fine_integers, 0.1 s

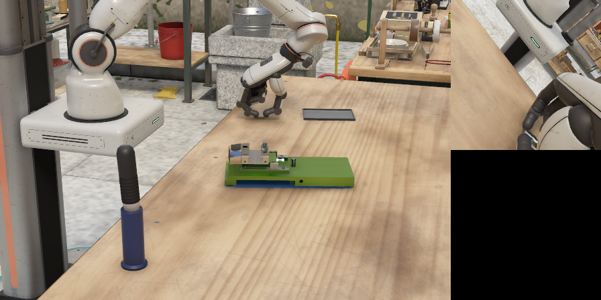R 446 263 767, -4 13 -99, -96 -28 0, 1, tips 24 49 155, 26 80 157, 10 63 91, -15 60 82, -31 58 74. Base. Camera 963 -1733 1415, -28 90 -34, 95 30 0
44580,26349,76748,-24456,18375,1656,143,2438,4880,15478,2592,8011,15701,953,6295,9141,-1464,6012,8160,-3085,5846,7423,0,0,0

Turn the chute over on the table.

44583,26357,76752,-24452,18374,1659,0,2438,5080,15378,2592,7811,15601,950,6285,9174,-1492,6047,8115,-3024,5823,7474,-1,3,-1
